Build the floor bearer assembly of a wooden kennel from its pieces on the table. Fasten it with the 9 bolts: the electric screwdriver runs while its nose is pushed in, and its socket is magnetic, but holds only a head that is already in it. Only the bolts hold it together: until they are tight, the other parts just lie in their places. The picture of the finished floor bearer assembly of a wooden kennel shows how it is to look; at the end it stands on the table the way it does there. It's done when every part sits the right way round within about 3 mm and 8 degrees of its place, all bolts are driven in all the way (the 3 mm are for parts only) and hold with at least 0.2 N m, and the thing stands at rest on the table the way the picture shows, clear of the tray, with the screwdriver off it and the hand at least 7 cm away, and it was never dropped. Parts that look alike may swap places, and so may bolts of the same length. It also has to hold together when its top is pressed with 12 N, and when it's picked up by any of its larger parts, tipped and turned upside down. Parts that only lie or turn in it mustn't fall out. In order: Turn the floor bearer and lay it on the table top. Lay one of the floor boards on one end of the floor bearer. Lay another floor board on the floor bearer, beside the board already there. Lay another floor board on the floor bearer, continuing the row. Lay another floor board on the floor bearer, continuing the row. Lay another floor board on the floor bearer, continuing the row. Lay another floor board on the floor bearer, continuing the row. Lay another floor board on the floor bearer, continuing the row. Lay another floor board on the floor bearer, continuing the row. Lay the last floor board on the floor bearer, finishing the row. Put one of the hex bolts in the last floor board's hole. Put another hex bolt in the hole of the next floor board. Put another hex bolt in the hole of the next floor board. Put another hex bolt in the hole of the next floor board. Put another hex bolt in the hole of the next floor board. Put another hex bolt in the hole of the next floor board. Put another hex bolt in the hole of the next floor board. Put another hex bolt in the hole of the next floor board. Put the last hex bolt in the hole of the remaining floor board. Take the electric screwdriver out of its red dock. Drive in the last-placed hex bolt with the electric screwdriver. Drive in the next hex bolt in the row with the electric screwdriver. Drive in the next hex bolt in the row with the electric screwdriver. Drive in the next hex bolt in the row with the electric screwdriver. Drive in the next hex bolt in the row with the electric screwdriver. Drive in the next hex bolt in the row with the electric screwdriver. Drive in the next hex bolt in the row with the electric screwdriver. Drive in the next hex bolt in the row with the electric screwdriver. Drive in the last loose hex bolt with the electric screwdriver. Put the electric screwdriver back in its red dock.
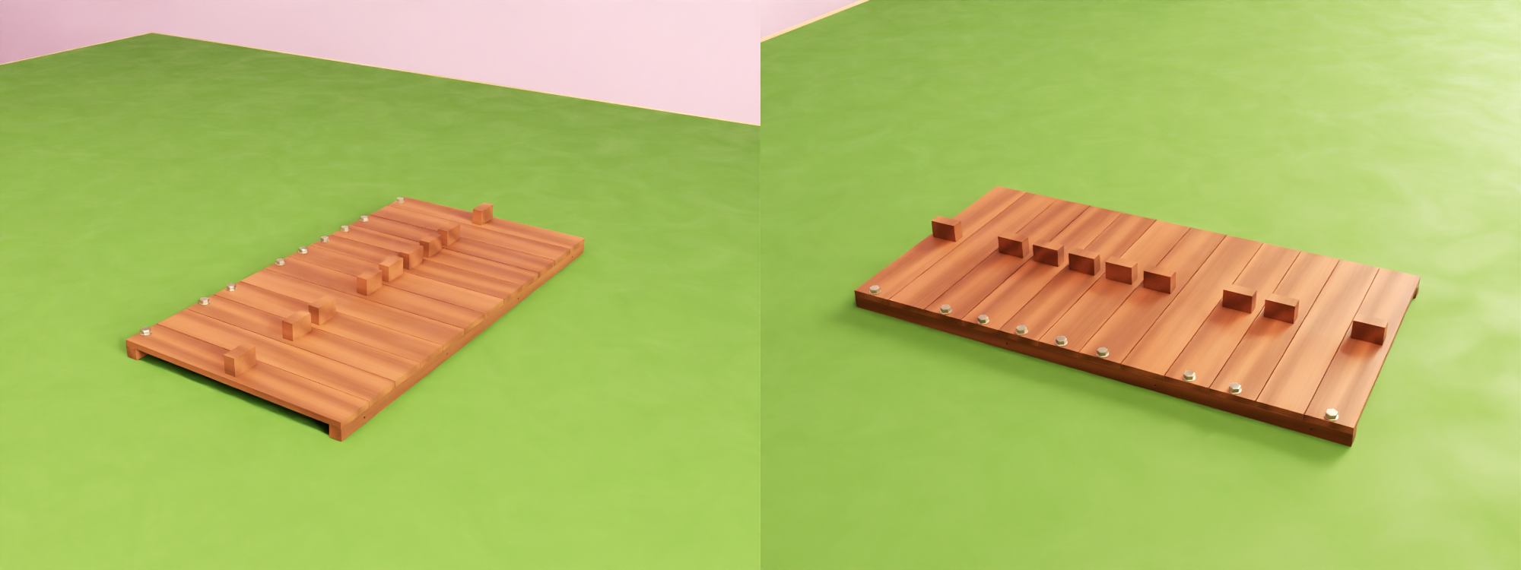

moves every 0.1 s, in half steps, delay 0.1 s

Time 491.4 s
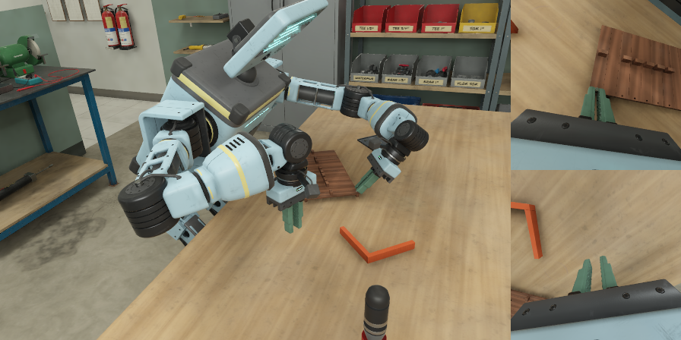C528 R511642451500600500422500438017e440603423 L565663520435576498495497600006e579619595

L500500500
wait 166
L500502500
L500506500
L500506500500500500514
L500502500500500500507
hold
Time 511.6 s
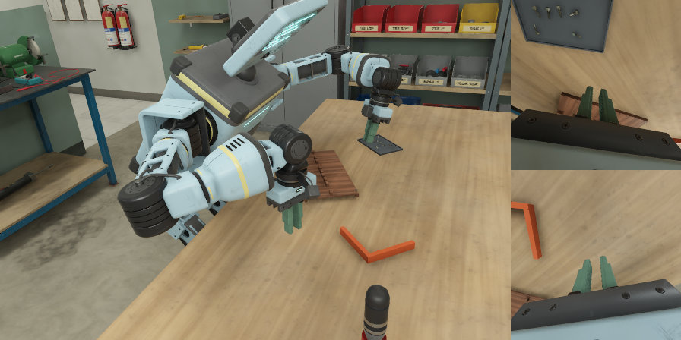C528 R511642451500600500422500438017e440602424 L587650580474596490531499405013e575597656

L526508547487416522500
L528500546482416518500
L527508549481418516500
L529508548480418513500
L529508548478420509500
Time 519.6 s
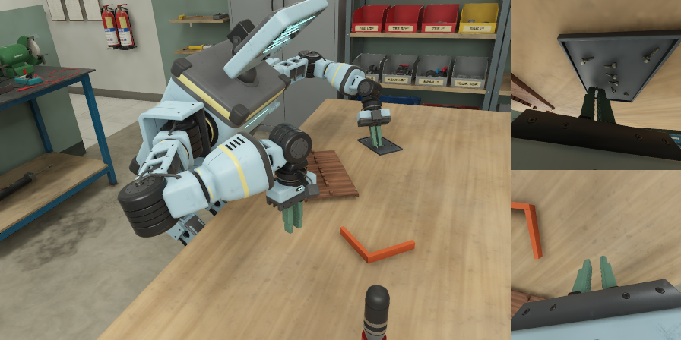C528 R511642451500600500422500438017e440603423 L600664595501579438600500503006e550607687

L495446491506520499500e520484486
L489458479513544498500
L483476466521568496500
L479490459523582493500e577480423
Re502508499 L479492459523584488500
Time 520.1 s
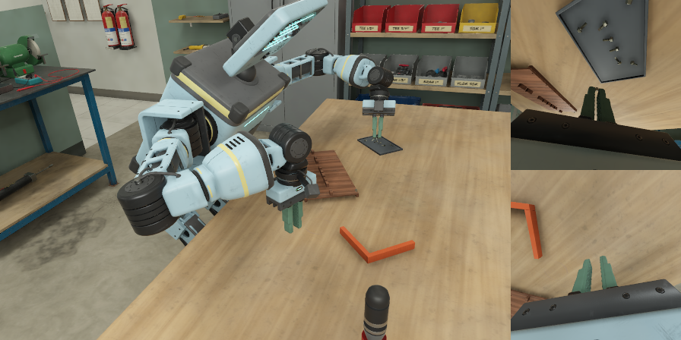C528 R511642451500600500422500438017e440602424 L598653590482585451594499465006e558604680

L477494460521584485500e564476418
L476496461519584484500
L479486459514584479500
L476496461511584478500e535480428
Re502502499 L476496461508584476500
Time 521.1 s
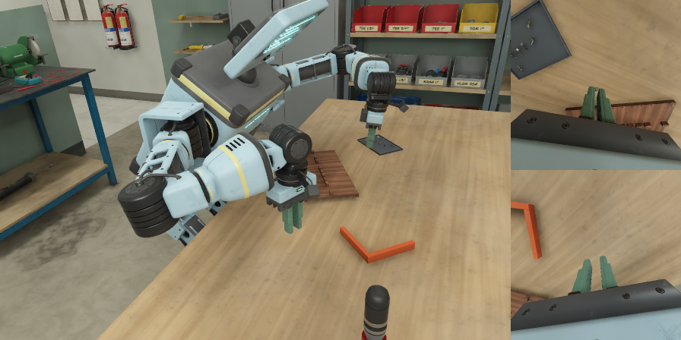C528 R511642451500600500422500438017e440603423 L585650569492600502464499407006e579595644

R500502500 L474502462484584481500e503502492
L477502463480584483500
L476502463479584486500
L477502464477584489500e497514513
L477504464477584494500
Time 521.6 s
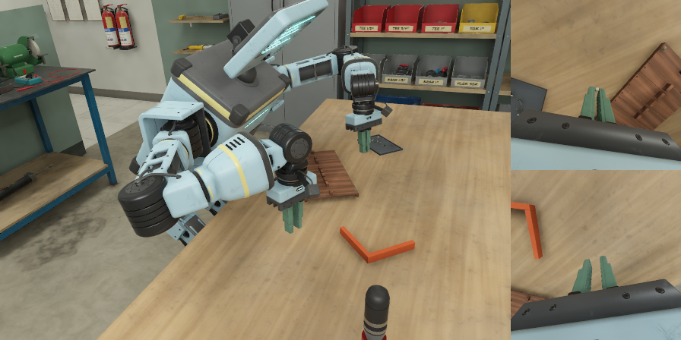C528 R511642451500600500422500438017e440602423 L579650558505599486408499460006e580595643

L479504463474584497500
L479506463474584502500
L482506464475584504500e502526499
L481506463475584508500
L480506461477584512500
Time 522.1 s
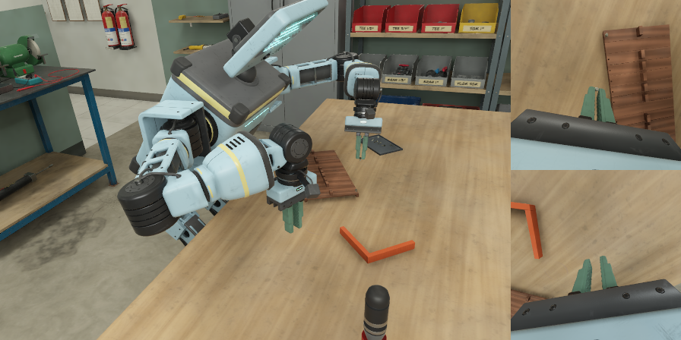C528 R511642451500600500422500438017e440602423 L574651549488594468404498530006e580602645

L477508460479586515500
L477508460482586518500e515532427
L478508462486584521500
L480506461489580522500
L483514466491570518500
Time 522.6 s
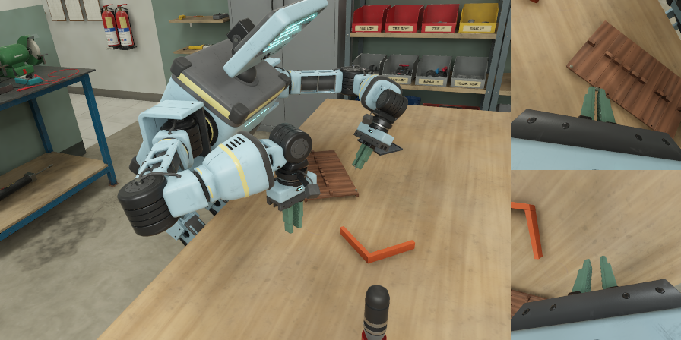C528 R511642451500600500422500438017e440602423 L567653538446582479461497592006e583611628

L486522473496554513500e495518411
L492528484497532508500
L497528495499514503500
L501522502
hold
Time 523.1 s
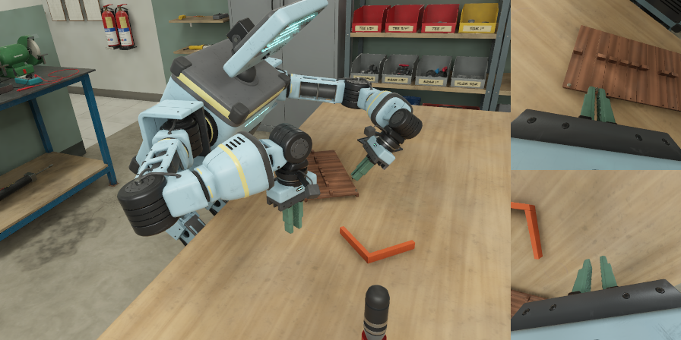C528 R511642451500600500422500438017e440602423 L565659533434575498495498600006e582617609

hold
hold
L500500500
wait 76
L500504500503500501500
L497510499504500500500
L497512499
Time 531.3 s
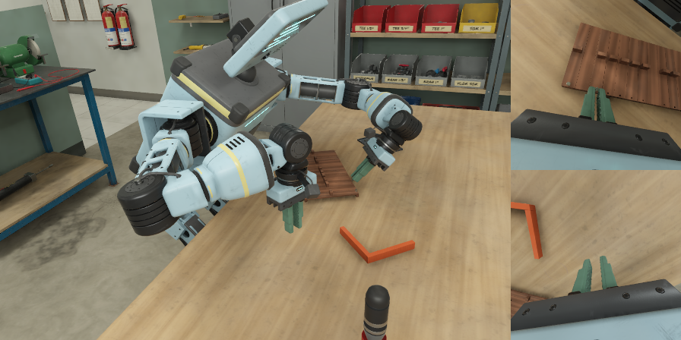C528 R511642451500600500422500438017e440602423 L565660533434575499494497600006e582617609

L500510500
L500508500
L498506501
L498504501
hold
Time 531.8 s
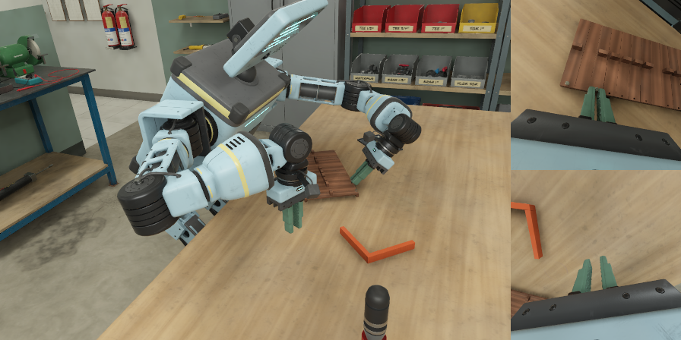C528 R511642451500600500422500438017e440602423 L564663533435576499494496600006e582618608

L500502500
hold
hold
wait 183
L500504500
L500504500500500500514
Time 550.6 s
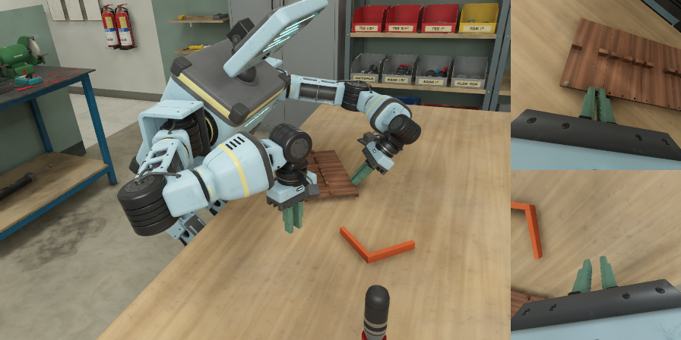C528 R511642451500600500422500438017e440602423 L564663533435576499494496600006e582618609

L500504500500500500506
hold
hold
hold
hold
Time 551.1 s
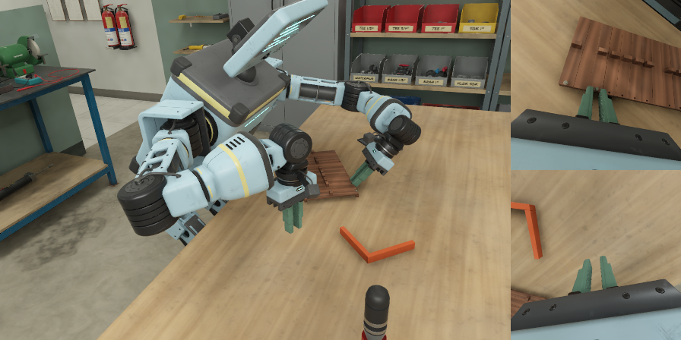C528 R511642451500600500422500438017e440602423 L564664533435576499494496600012e582619609

L500494500
L500478500
L504462507501494497500
L515456521503480487500e510464546
L532462540503462476500
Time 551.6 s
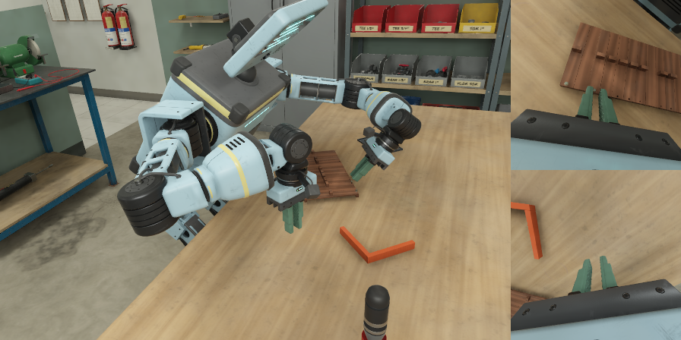C528 R511642451500600500422500438017e440602423 L565658534436577497491496599012e582617610

L546472560509444464500
L554480571516432461500e494448613
L557484577522426460500
L556486575526426462500
L556486575532426466500
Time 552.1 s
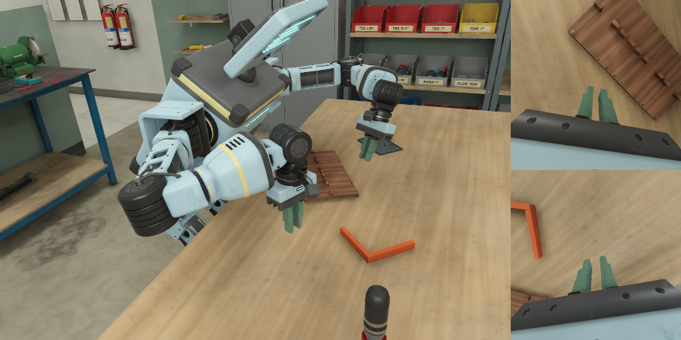C528 R511642451500600500422500438017e440602423 L578652551473595483437496578012e582604635

L555488573536426470500e490458525
L555492573541426475500
L555496573545426482500
L553500574548426489500
L552504572549426495500e507484470
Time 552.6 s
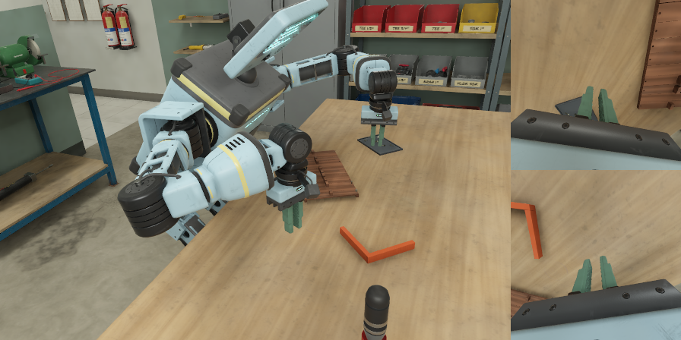C528 R511642451500600500422500438017e440602423 L593650571500599510402498519012e580595642

L551506570549426500500e508484462
L552510568548428507500e507474452
Re502506499 L551512564546430515500e506474441
L547514557539436516500e507486438
L538526544529450512500
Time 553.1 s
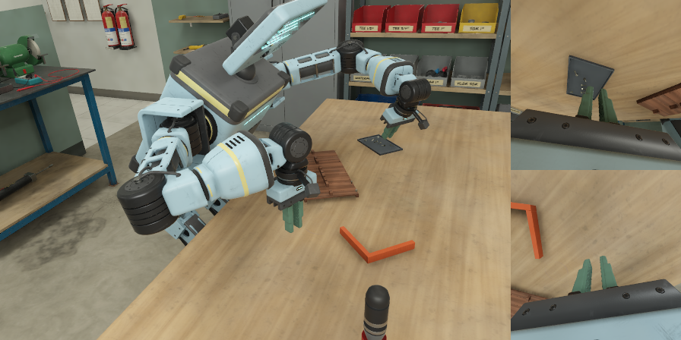C528 R511643451500600500422500438017e440601424 L606652590474586545412499452012e581589631

L524528526515470508500
L509538513507486505500
L504526503
L499512498
hold
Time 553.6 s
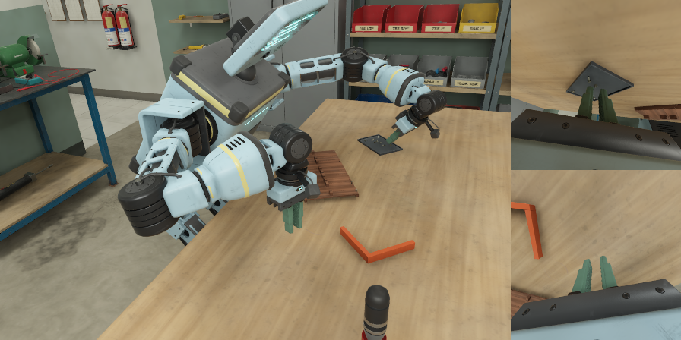C528 R511642451500600500422500438017e440602424 L611659595460579547424500435012e583595624

L500502500
hold
hold
hold
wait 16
L493504508
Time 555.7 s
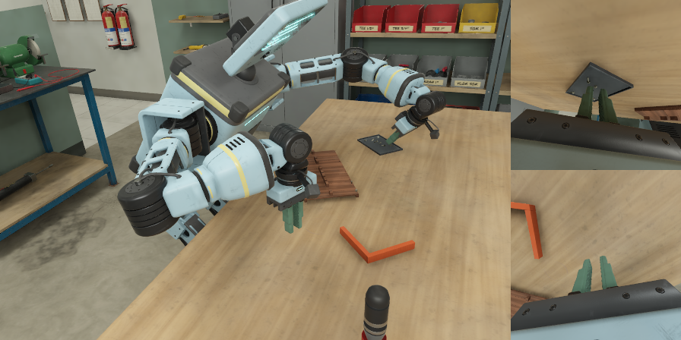C528 R511642451500600500422500438017e440602424 L611659595461579547423500436012e583595624

L485508519
L481512525
L480514523
L486514516
L494514505
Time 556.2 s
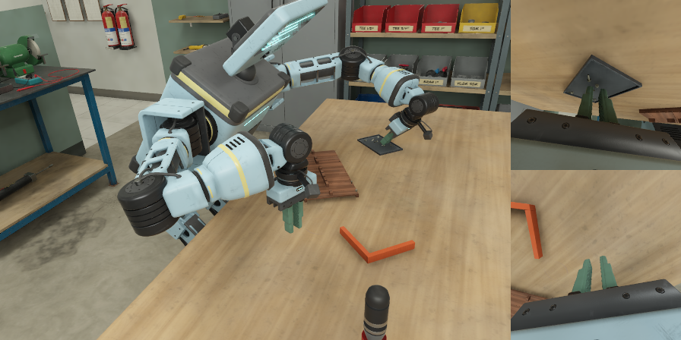C528 R511642451500600500422500438017e440602424 L607662600461579547423500436012e582595630

L498512501
L500512500
L500508500
hold
hold
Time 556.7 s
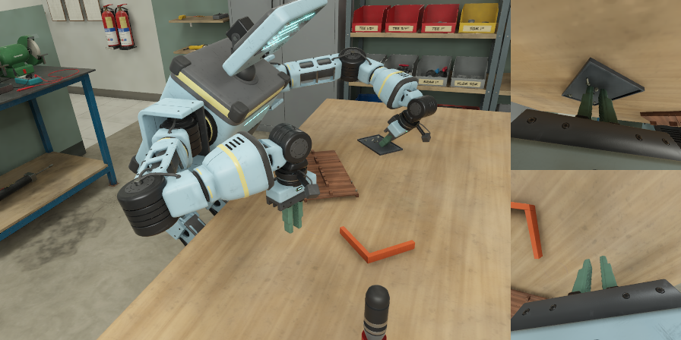C528 R511642451500600500422500438017e440602424 L606664600461579547423500436012e582596631

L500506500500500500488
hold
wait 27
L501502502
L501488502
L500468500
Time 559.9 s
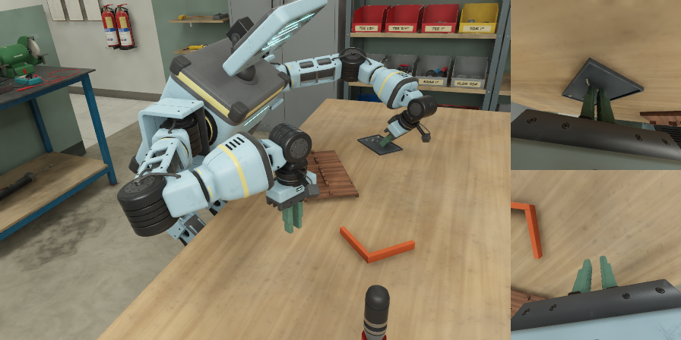C528 R511642451500600500422500438017e440602424 L606664600461579547423500436006e583596631

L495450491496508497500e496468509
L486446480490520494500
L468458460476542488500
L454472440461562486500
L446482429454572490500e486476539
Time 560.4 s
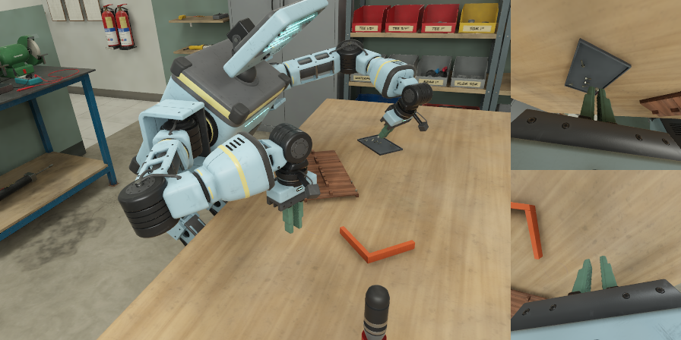C528 R511642451500600500422500438017e440603423 L603653595473585545414499449007e581589636

L445486427452574493500
L448490428451572500500
L448494428450574507500
L449498427454574515500e497516520
Re500496500 L449500427456574520500
